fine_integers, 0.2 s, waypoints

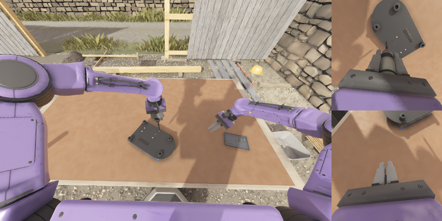R 489 -270 104, -21 60 -77, 79 56 23, 9. L 491 56 210, 0 -3 -100, -18 98 -3, 34. Base. Camera 127 2 714, 64 1 -77, 2 -100 0
48904,-26951,10379,-10938,-23422,-6675,900,49078,5561,20991,2779,-31271,498,3420,0,0,0

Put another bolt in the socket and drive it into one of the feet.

47662,-32936,11222,-10574,-25558,-5864,950,48800,7883,19410,5446,-30834,65,994,-9,0,-3
